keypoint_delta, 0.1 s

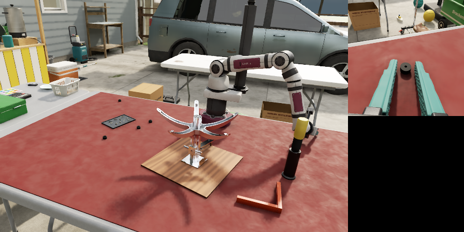R 696 541 1089, 64 42 64, 70 1 -71, 29. Camera 557, 1 40 92, 100 -3 0

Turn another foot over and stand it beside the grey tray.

R500504500500500500500500500
